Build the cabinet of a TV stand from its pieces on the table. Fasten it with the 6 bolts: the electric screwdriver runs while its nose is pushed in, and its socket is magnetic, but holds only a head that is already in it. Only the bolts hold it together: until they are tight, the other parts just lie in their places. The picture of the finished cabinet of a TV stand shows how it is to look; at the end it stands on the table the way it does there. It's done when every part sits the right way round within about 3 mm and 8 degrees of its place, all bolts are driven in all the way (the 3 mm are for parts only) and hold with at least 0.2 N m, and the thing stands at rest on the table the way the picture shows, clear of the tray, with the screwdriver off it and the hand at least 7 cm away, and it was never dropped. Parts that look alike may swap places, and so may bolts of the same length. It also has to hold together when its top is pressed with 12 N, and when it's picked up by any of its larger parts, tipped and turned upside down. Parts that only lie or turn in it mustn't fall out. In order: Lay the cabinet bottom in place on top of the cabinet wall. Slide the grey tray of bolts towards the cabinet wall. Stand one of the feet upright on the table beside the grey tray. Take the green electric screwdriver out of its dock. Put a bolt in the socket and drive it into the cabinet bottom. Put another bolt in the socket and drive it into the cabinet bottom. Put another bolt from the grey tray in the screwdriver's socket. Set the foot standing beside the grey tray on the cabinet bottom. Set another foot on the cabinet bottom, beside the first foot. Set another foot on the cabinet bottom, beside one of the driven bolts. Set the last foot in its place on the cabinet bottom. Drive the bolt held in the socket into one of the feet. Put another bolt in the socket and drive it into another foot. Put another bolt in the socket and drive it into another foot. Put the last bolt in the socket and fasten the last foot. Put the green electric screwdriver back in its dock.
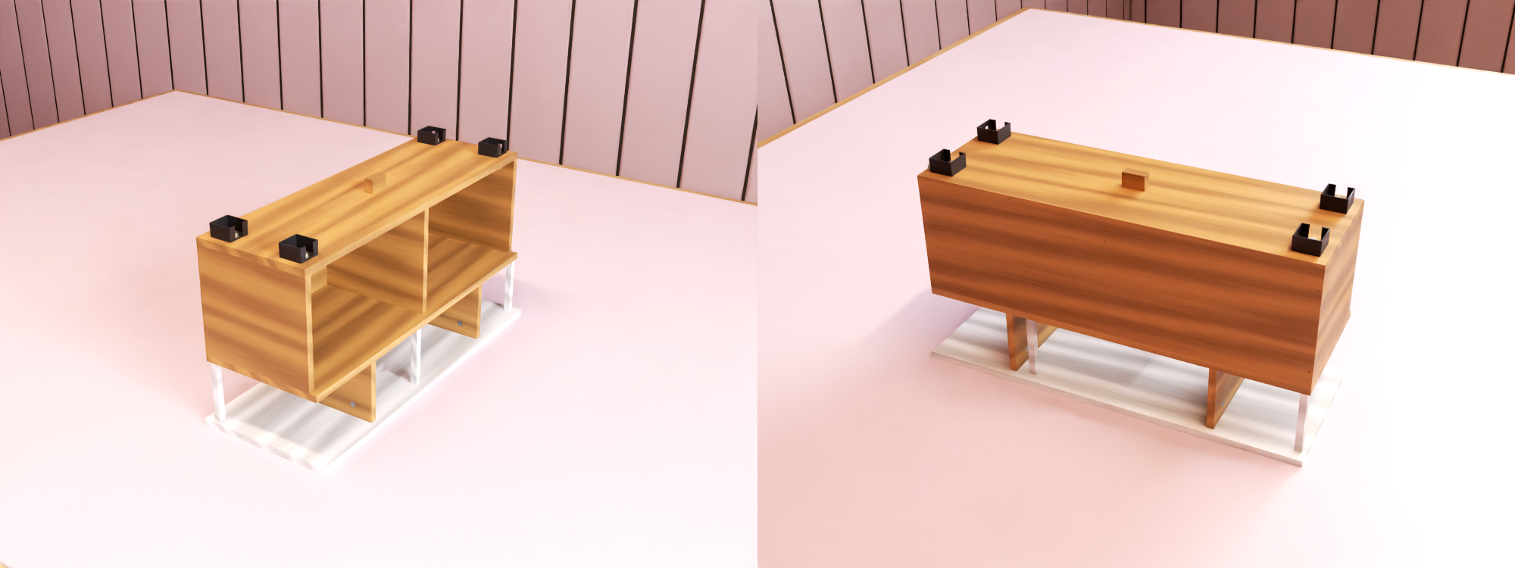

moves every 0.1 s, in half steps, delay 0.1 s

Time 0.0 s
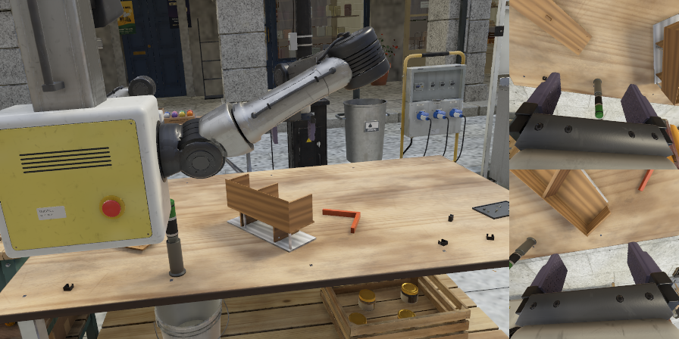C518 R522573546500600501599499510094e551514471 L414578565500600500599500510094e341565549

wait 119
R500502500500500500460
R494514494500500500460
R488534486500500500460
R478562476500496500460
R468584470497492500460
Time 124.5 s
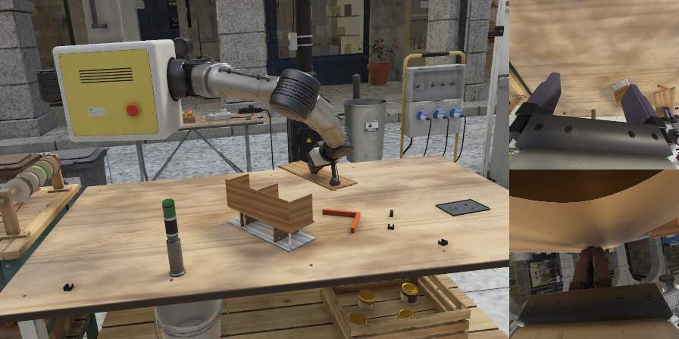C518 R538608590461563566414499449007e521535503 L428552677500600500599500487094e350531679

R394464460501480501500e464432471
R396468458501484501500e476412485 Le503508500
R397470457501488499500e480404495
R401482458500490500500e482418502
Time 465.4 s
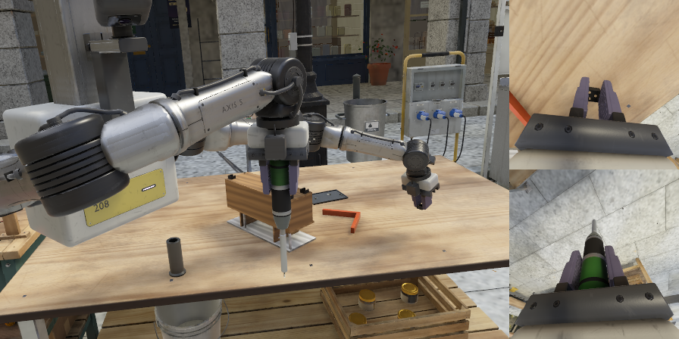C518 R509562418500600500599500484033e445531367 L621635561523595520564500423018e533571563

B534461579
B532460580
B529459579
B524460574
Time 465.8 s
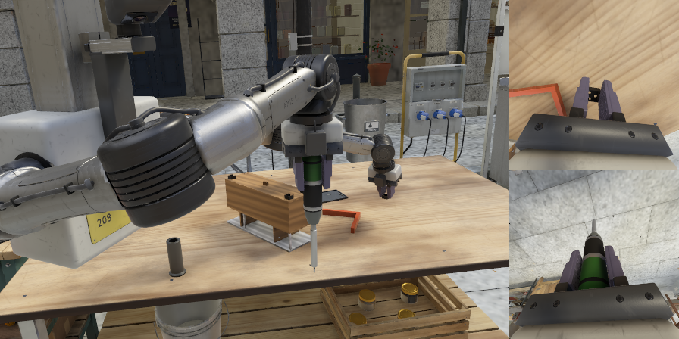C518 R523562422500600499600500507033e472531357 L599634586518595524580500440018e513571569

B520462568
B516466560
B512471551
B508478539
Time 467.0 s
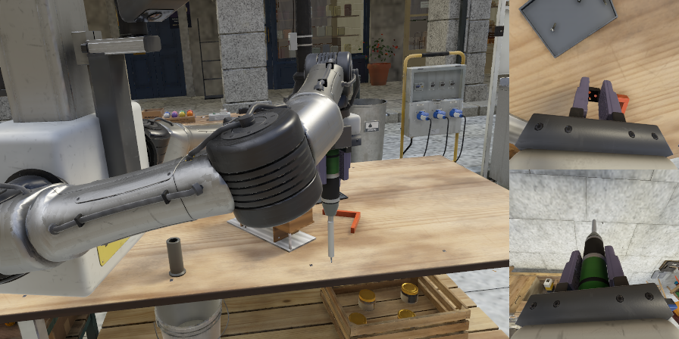C518 R530562429500600500595500533033e501531354 L562634608511595528593500463018e481571568

hold
hold
hold
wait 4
L493494499500506500500
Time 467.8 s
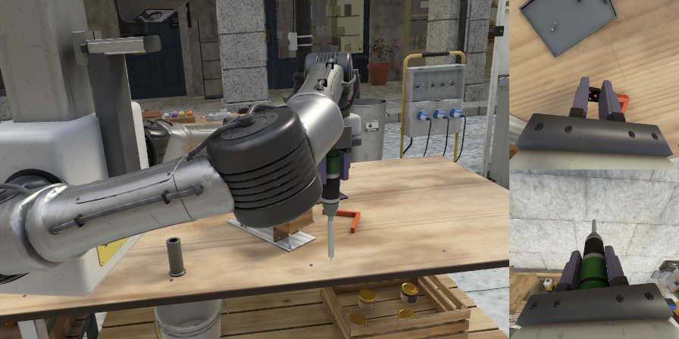C518 R530562429500600500595500533033e501531354 L562634607511595528593500463018e481571568

L479484499500520500500
L458468501500536500500
L435454499500554500500
L416444495499566501500
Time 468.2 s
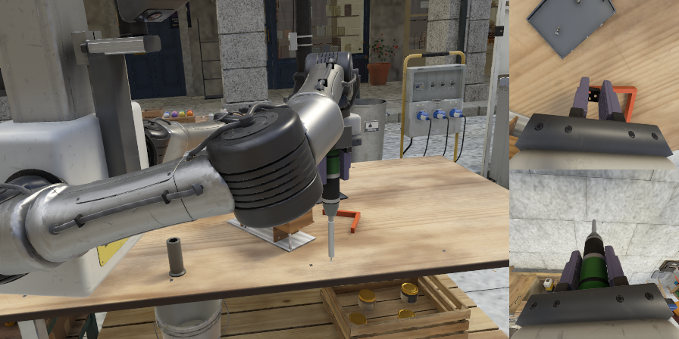C518 R530562429500600500595500533033e501531354 L556630607517595526584500446018e473568573

L409442491499572501500
L408442492497574500500
L408444492497574500500
L405444492499574501500
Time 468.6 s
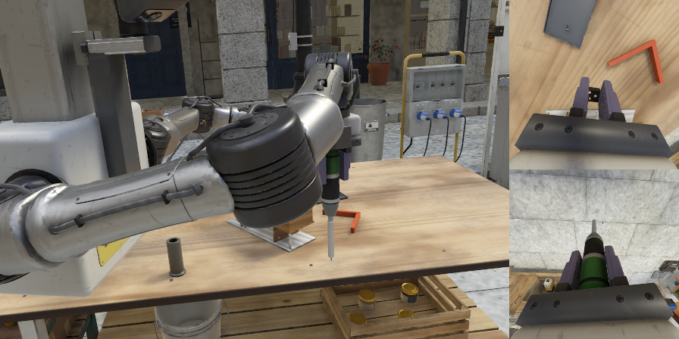C518 R530562429500600500595500533033e501532354 L538618605527595515547500412018e449557582

L404444494500576500500e397458507
L402446492499576499500
L399448492497578500500
L398452494499580501500
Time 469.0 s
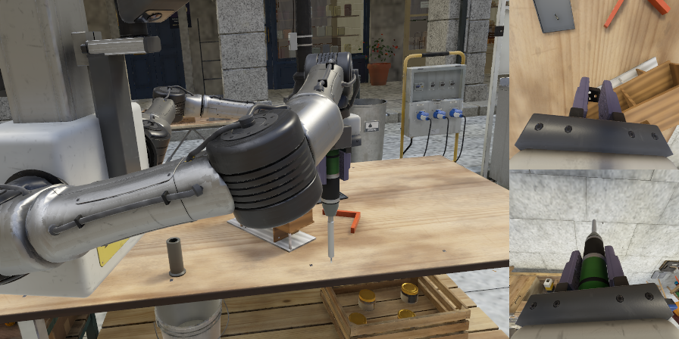C518 R530562429500600500595500533033e501532354 L517606602531595499495500400018e427547583

L397458492499580501500
L397474492499580501500e423498488
L399494492499576501500
L421522493500562500500
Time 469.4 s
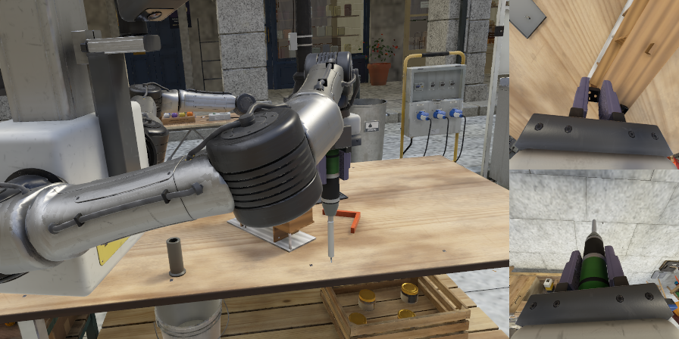C518 R530562429500600500595500533033e501531354 L496599601525595483442500418018e409544581

L449550495500538500500
L477558498499518501500
L493550502
L499532501500502500500
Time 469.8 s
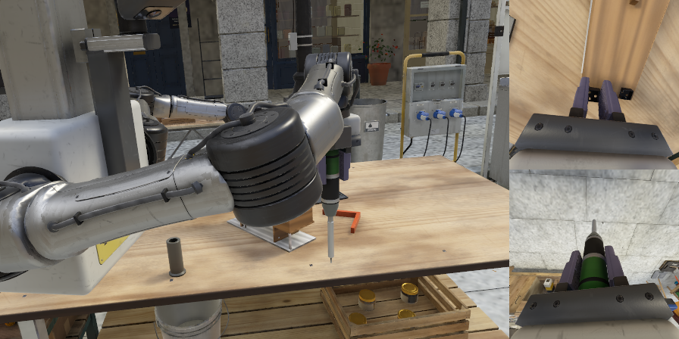C518 R530562429500600500595500533033e501531354 L486609599520595476424500435018e403545579

L500514500
L500504500
hold
hold
hold
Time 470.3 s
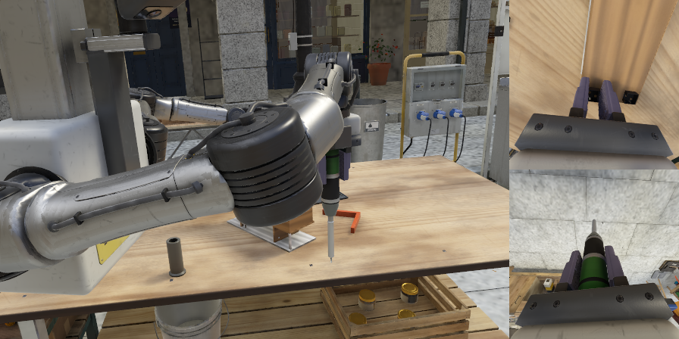C518 R530562429500600500595500533033e501531354 L486612600520595477424500435018e404546579

hold
hold
hold
hold
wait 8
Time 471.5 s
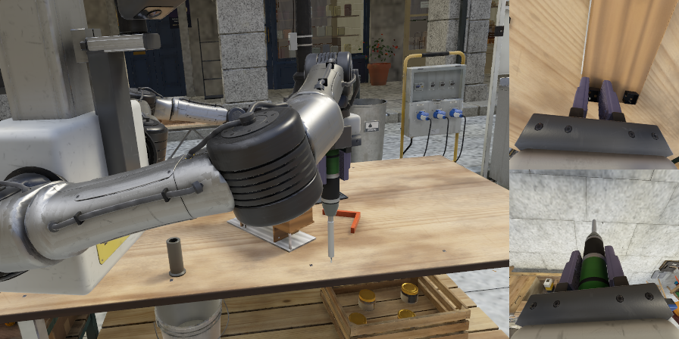C518 R530562429500600500595500533033e501531354 L486612600520595477424500435018e404546579

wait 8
L500502500
L500506500
L500506500
L501506499
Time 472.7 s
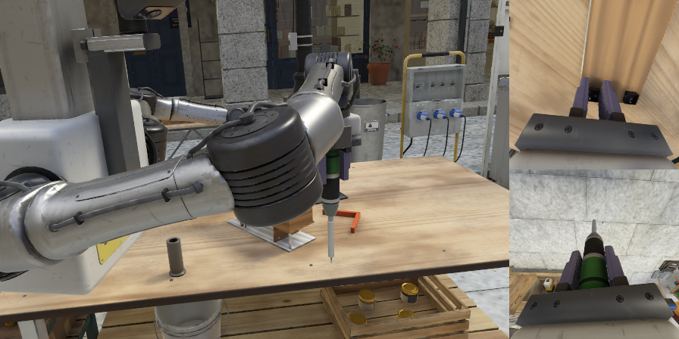C518 R530562429500600500595500533033e501531354 L486612600520595477424500435018e404546579

L501506499
hold
L500502500
hold
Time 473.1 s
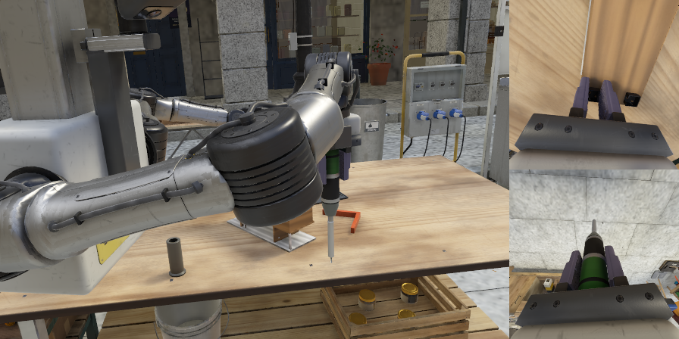C518 R530562429500600500595500533033e501531354 L486613600520595477424500435018e404546580

hold
hold
hold
hold
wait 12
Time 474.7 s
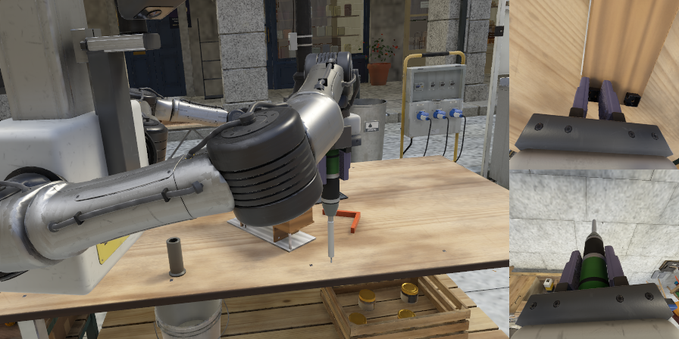C518 R530562429500600500595500533033e501531354 L486613600520595477424500435018e404547580

hold
hold
hold
hold
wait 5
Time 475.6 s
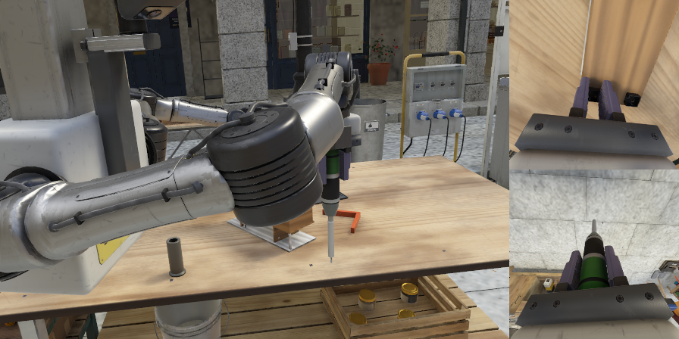C518 R530562429500600500595500533033e501531354 L486613600520595477424500435018e404547580

hold
hold
hold
hold
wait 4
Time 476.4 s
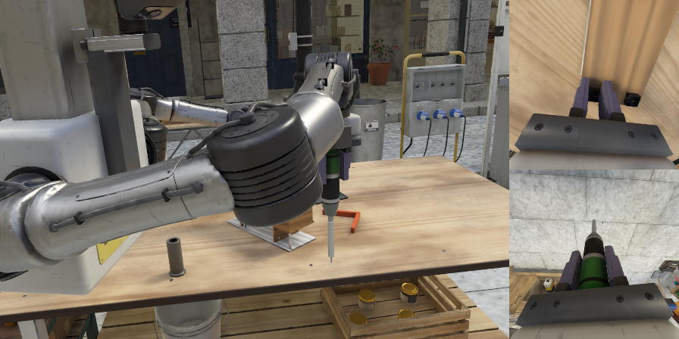C518 R530562429500600500595500533033e501531354 L486613600520595477424500435018e404547580

hold
hold
hold
hold
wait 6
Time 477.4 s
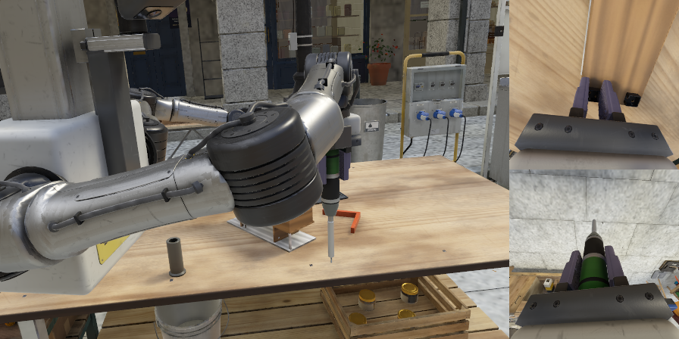C518 R530562429500600500595500533033e501531354 L486613600520595477424500435018e404547580

hold
hold
hold
hold
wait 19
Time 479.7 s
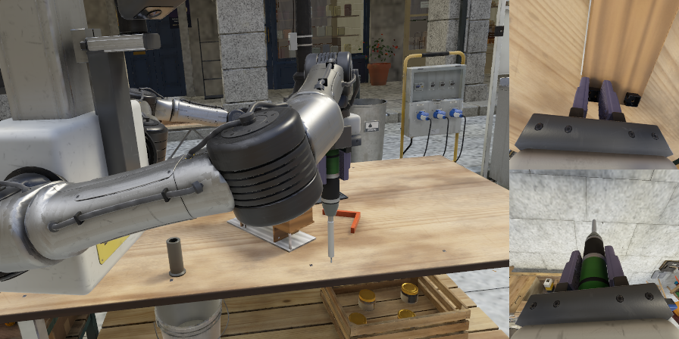C518 R530562429500600500595500533033e501531354 L486613600520595477424500435018e404547580

hold
hold
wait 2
L500500500500500500515
L500500500500500500511
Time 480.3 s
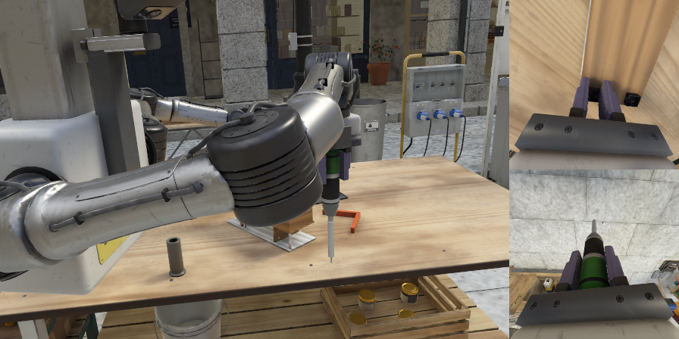C518 R530562429500600500595500533033e501531354 L486613600520595477424500435018e404547580

hold
hold
hold
hold
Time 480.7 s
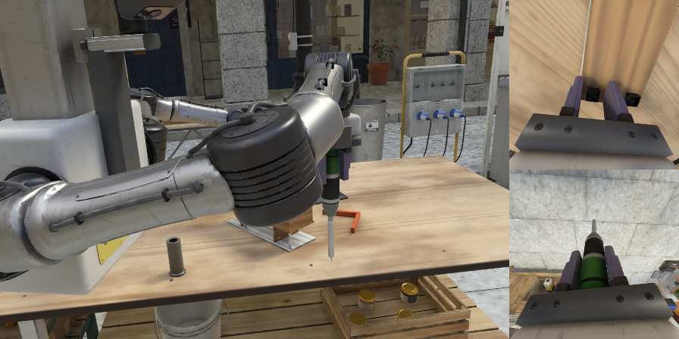C518 R530562429500600500595500533033e501531354 L486613600520595477424500435031e404547580

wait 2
L500494500
L500482500
L500474500
L501472499
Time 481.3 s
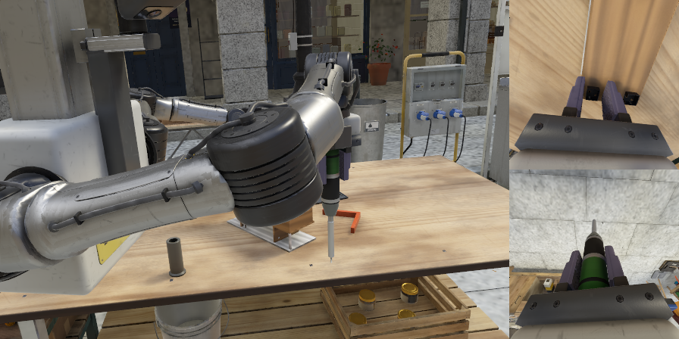C518 R530562429500600500595500533033e501531354 L486612600520595477424500435029e404546579

L501478499
hold
hold
hold
